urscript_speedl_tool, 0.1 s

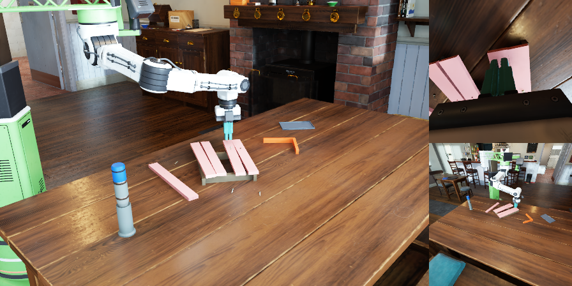R 36 564 1518, 0 100 0, 99 0 11, 5. Base. Camera 625, -1 36 93, 100 3 0

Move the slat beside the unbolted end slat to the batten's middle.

speedl(in_tool([0.011, 0.001, -0.016, 0.00, 0.00, 0.00]), a=5)
rq_move(235)
set_base([0.000, 0.000, 0.00])
